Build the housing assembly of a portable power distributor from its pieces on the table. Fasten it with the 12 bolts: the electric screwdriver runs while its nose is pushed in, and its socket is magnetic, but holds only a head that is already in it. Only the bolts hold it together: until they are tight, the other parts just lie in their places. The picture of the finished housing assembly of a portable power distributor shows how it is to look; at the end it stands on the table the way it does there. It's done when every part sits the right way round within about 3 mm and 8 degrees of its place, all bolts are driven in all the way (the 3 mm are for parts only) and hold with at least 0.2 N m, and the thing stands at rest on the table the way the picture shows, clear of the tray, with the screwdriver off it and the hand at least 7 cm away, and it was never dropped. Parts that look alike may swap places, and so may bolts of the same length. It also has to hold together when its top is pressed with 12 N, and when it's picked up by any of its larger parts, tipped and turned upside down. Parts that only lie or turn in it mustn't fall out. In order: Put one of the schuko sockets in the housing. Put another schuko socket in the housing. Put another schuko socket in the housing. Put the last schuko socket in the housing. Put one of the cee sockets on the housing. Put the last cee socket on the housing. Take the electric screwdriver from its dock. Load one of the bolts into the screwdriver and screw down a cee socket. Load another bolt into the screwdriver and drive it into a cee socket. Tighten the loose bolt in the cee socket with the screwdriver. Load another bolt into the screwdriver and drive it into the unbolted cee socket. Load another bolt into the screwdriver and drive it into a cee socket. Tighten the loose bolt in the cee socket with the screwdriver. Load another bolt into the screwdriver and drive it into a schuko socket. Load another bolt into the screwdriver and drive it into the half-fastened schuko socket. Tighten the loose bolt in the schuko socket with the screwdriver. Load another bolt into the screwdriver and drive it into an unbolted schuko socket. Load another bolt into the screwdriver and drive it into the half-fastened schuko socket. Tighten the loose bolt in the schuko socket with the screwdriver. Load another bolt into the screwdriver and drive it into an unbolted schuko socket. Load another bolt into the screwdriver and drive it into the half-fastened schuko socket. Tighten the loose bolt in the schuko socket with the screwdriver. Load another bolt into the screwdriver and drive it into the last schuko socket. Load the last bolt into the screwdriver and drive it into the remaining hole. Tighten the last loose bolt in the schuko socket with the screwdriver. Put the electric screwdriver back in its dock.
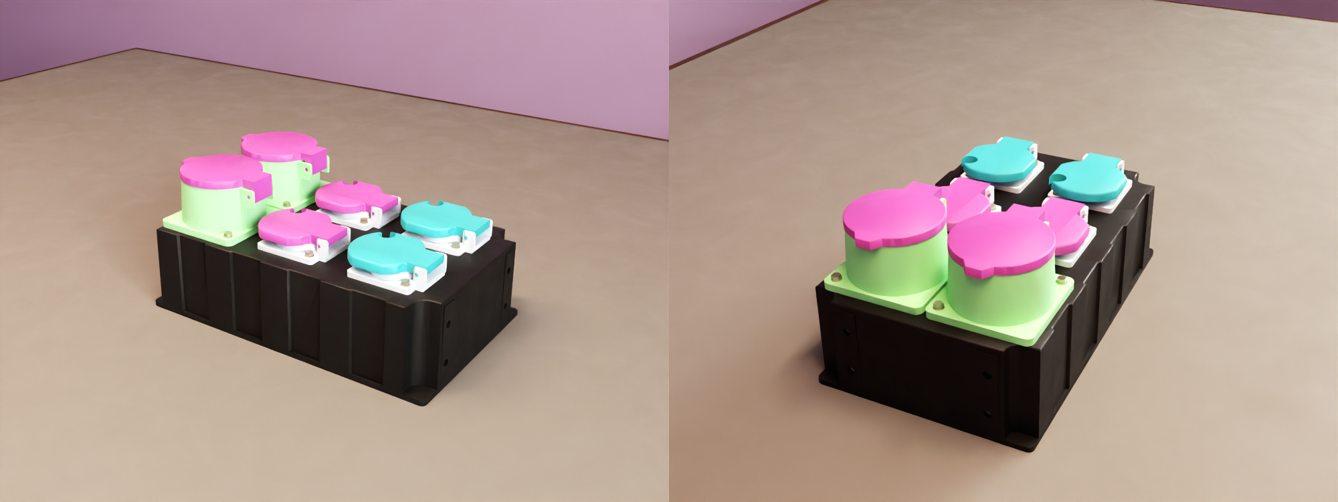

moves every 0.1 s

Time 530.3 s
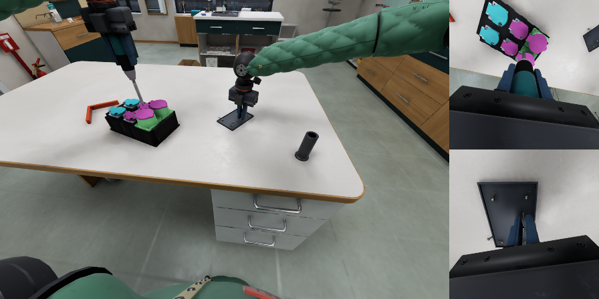C546 R514609401500600500586500448009e616511338 L421546382501600500599500490036e325526309

hold
L501498499
R500499499 L501504498
R500500499 L501512498
R500502499 L501517498
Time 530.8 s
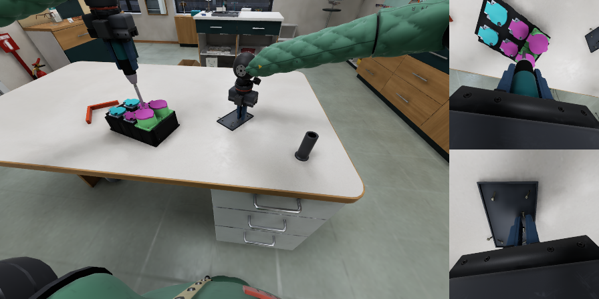C546 R514610401500600500586500448009e615511338 L421551382500600500599500490036e324527309

R501503499 L501517498e499506500
R501503499 L500514498
R501503499 L501509499
R501501499 L501505499
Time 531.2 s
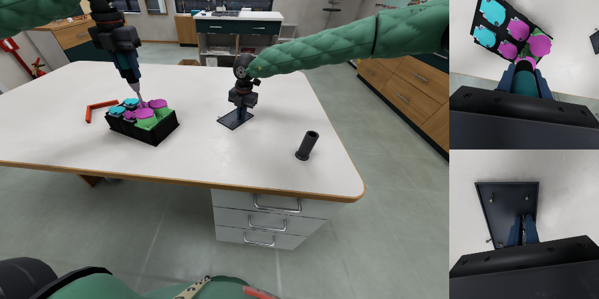C546 R514611401500600500586500448009e616512338 L421556382501600500599500490036e323529308

Re495503505 L501503499
L501501499
L501499499
L501499498
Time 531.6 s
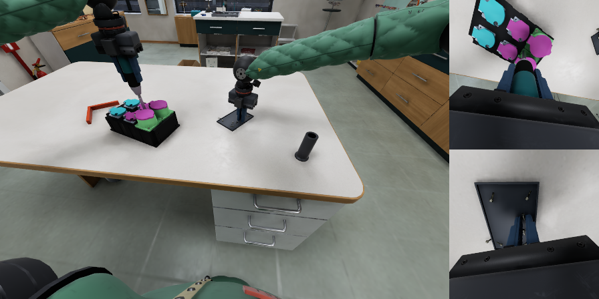C545 R514612402500600500586500448009e615512338 L421559382500600500599500490036e323530308

hold
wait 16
L501498499
L501500499
L501502499
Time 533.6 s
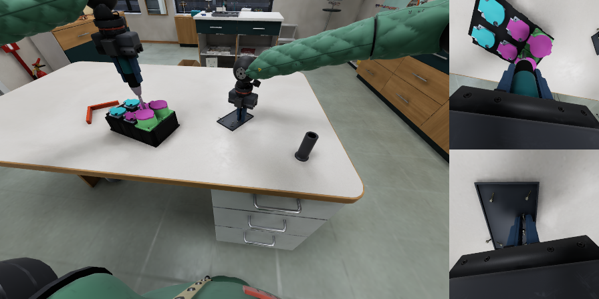C545 R514612402500600500586500448009e615512338 L421559382500600500599500490036e323530308

L501502499
L501503499
L501505499
L501505499
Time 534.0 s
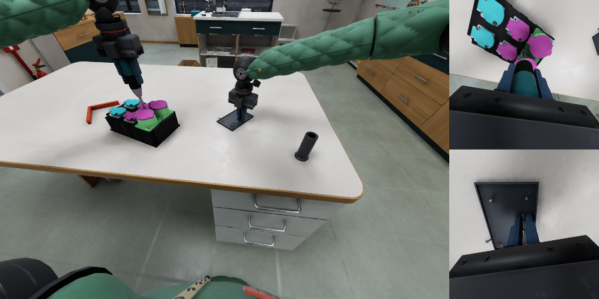C545 R514612402500600500586500448009e615512339 L421561382500600500599500490036e323531308

hold
L501503500
hold
L501503499
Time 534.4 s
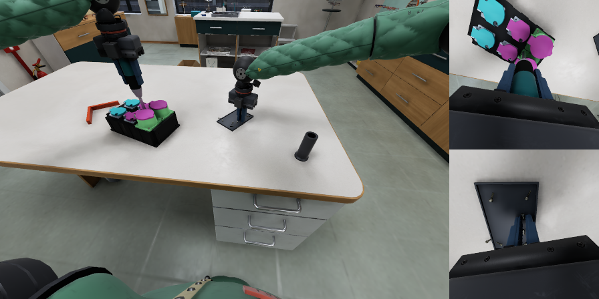C545 R514612402500600500586500448009e615513339 L421561383500600500599500490036e323531308

L501503498
hold
hold
L502503499
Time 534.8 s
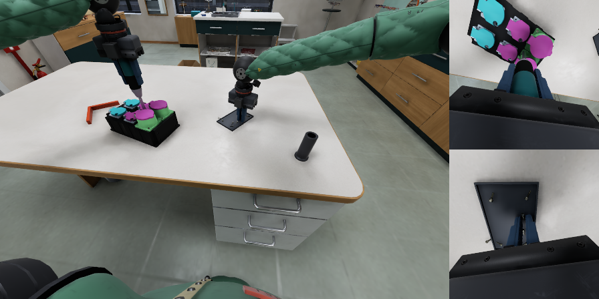C545 R514612402500600500586500448009e615513339 L421561382500600501599500490036e322531308

hold
hold
hold
L501502499
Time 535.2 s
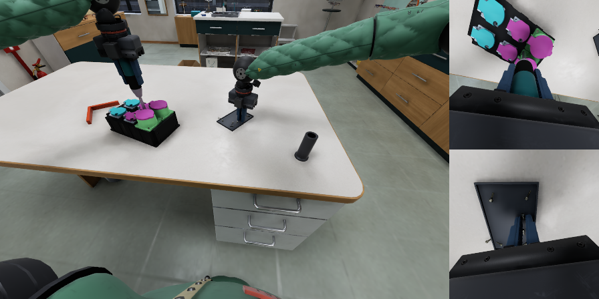C545 R514612402500600500586500448009e615513339 L421561383500600501599500490036e323531308

L501501499
L501500499
hold
hold
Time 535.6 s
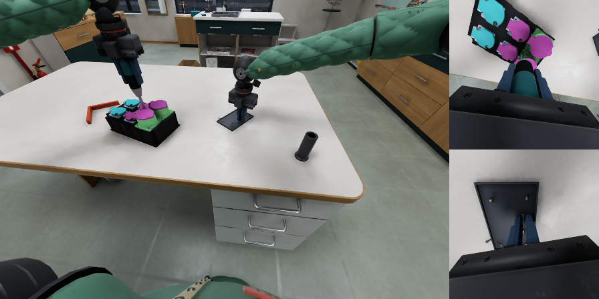C545 R514612402500600500586500448009e615512339 L421561383500600500599500490036e323531308

hold
hold
hold
hold
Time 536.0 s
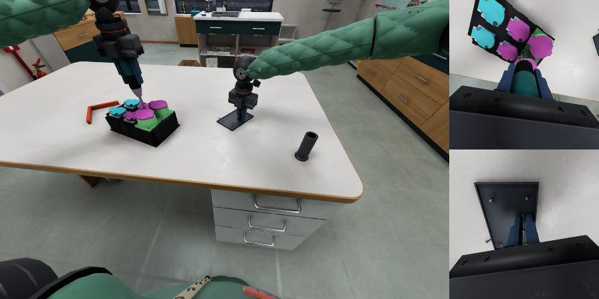C545 R514612402500600500586500448009e615512339 L421561383500600500599500490036e323531308

hold
hold
hold
hold
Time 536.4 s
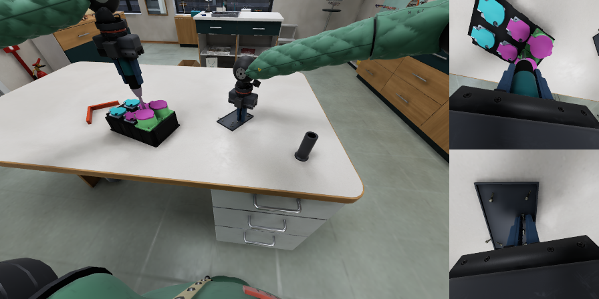C545 R514612402500600500586500448009e615512339 L421561383500600500599500490036e323531308

hold
hold
hold
hold
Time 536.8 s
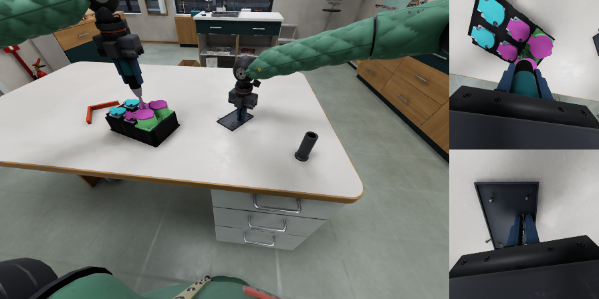C545 R514612402500600500586500448009e615512339 L421561383500600500599500490036e323531308

hold
hold
hold
hold
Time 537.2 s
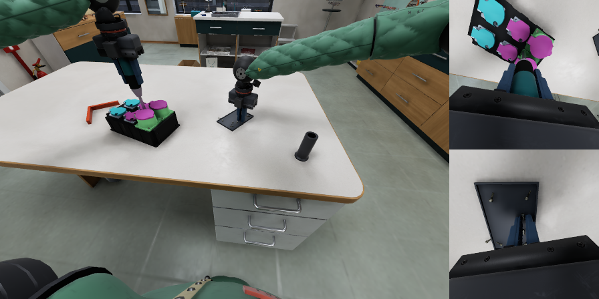C545 R514612402500600500586500448009e615512339 L421561383500600501599500490036e323531308

hold
hold
L501499499
L501496499
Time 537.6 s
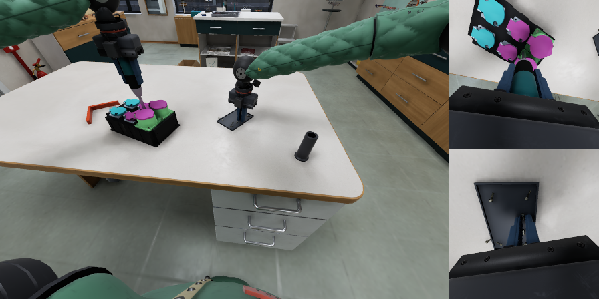C545 R514612402500600500586500448009e615512339 L421560383500600500599500490036e323531308

L501495499
L502496498
L502495498
hold
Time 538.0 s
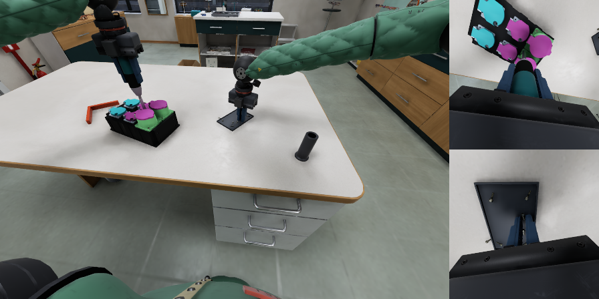C545 R514612401500600500586500448009e615512338 L421559382500600500599500490036e323531308

hold
hold
hold
hold
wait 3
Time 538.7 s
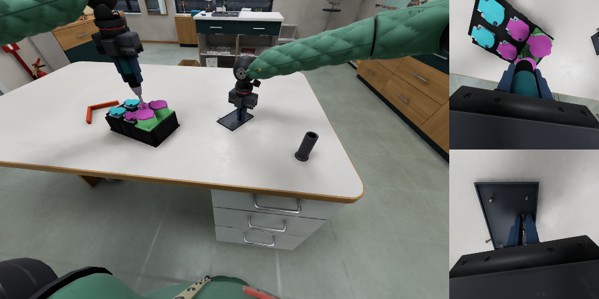C545 R514612401500600500586500448009e615512338 L421559382500600500599500490036e323531308

hold
hold
hold
hold
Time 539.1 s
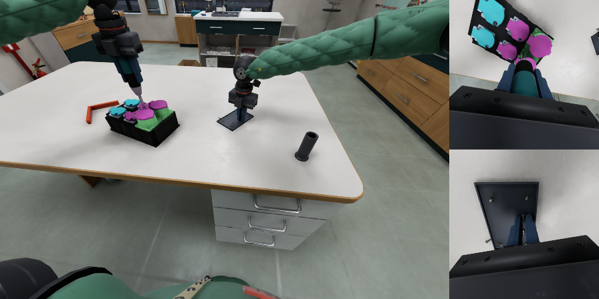C545 R514612401500600500586500448009e615512338 L421559382500600500599500490036e323531308

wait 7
L502498499
L502499499
L501499498
L500499498
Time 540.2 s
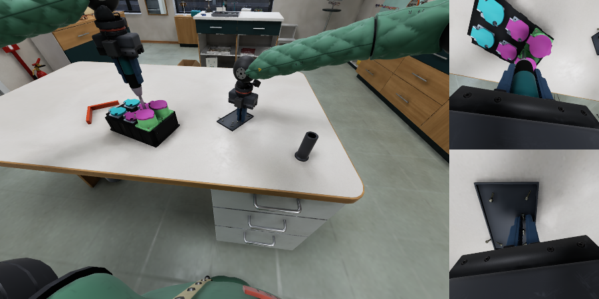C545 R514612401500600500586500448009e615512338 L422560382500600501599500490036e323531308

hold
L501499499
hold
hold
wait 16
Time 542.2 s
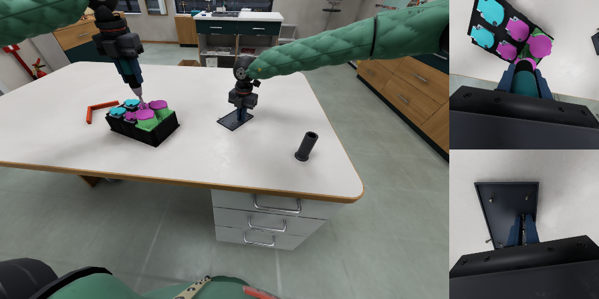C545 R514612402500600500586500448009e615512338 L422560382500600501599500490036e323531308

L501497499
L501496499
L501497499
L501498500
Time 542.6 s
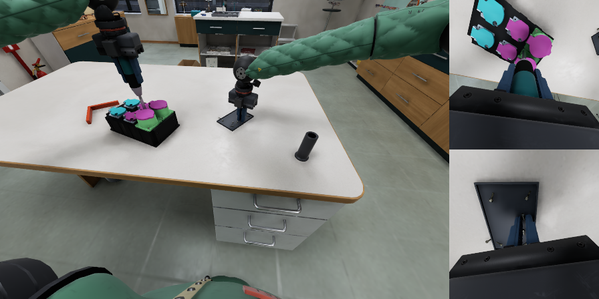C545 R514612401500600500586500448009e615512338 L422560382500600500599500490036e323531308

L500498499
hold
L500498497
hold
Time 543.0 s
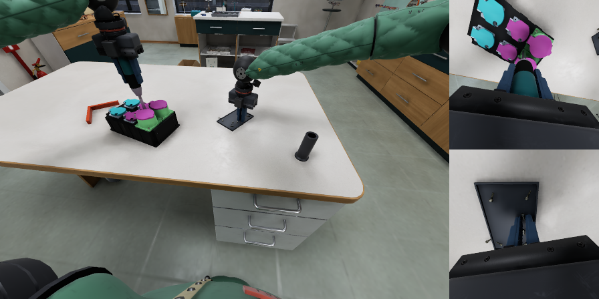C545 R514612401500600500586500448009e615512338 L421560382501600501599499490036e323531308

L501498497
L503498498
L503498499
L502498500
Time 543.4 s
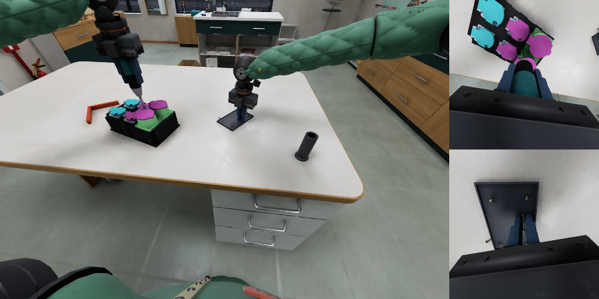C545 R514612402500600500586500448009e615512338 L422560382500600501599500490036e323531308

L501498500
L500498500
hold
L501499498
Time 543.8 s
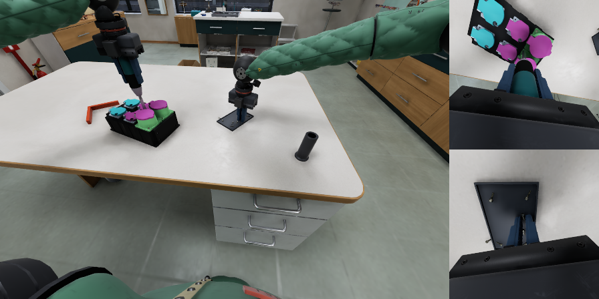C545 R514612402500600500586500448009e615512338 L421560382500600500599500490036e323531308

hold
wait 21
L501498499
L501496498
hold
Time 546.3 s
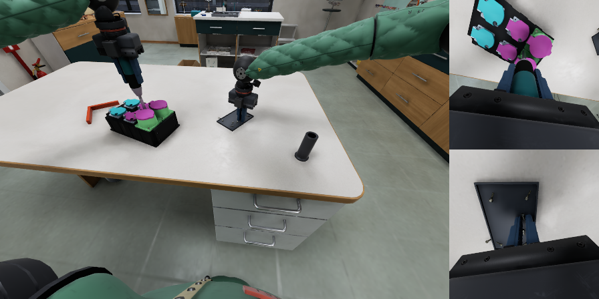C545 R514612402500600500586500448009e615512338 L422560382500600501599500490036e323531308

L500498498
L500499498
L501499498
L502499498
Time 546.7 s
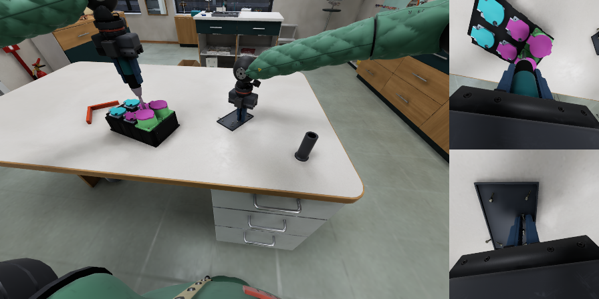C545 R514612402500600500586500448009e615512338 L421560382501600501599499490036e322531308

L503499499
L502499500
L501499501
L500499501
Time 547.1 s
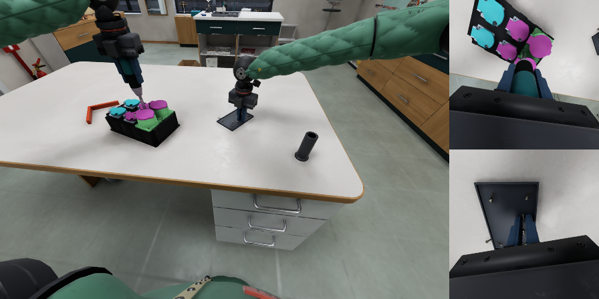C545 R514612402500600500586500448009e615512338 L422560382500600500599500490036e323531309

L499499500
L499499498
L500499497
hold
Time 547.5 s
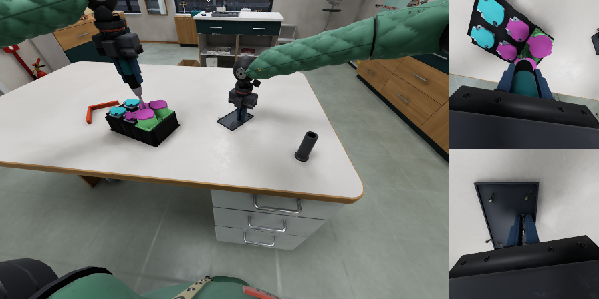C545 R514612402500600500586500448009e615512338 L421560382501600501599499490036e322531308

L502499499
L502501499
L502503499
L501503499
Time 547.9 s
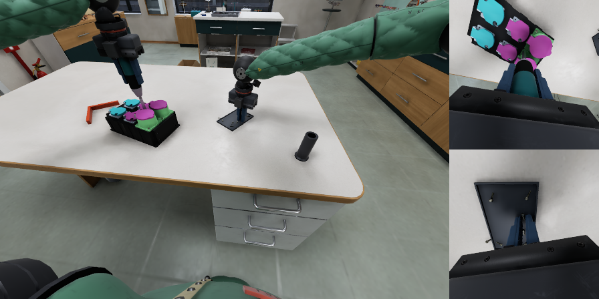C545 R514612402500600500586500448009e615512338 L421561382500600501599500490036e323531308

hold
L501500499
L501497499
hold
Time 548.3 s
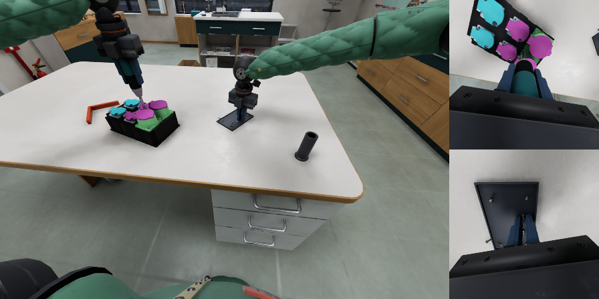C545 R514612402500600500586500448009e615512339 L421561383500600500599500490036e323531308

hold
L501499498
hold
hold
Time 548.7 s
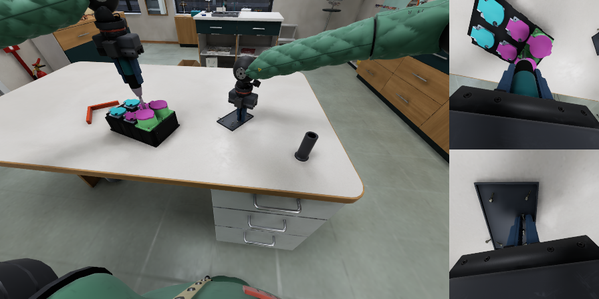C545 R514612402500600500586500448009e615512338 L421560382500600501599500490036e323531308

L501499499
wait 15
L501500499
L501502499
L501504499
L501504498
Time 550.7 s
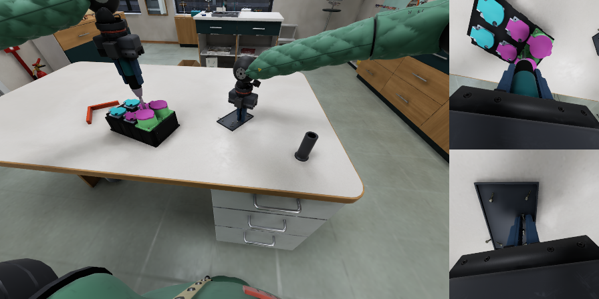C545 R514612402500600500586500448009e615512339 L421561383500600500599500490036e323532308

L500503498
hold
hold
L501502498
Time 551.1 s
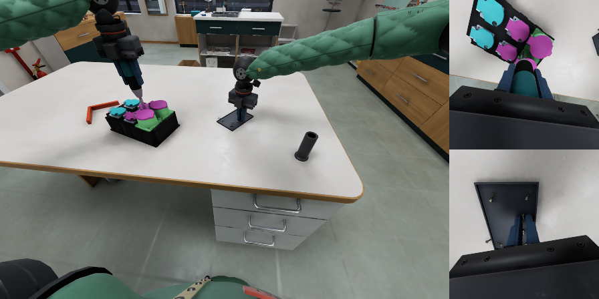C545 R514612402500600500586500448009e615512339 L421561382501600501599499490036e322532308

L502502498
L502502499
hold
L501501500
